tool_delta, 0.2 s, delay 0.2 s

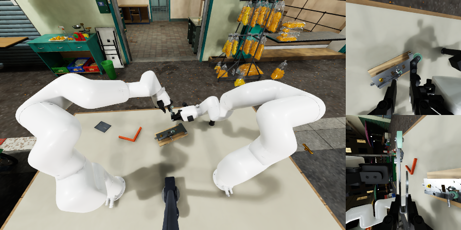R 16 609 501, -94 34 -8, 34 94 4, 13. L -45 574 550, 31 95 3, 95 -32 6, 27. Camera 805, 0 76 65, 100 0 0

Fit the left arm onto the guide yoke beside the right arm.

R507495524504501501495 L500500500500500500501
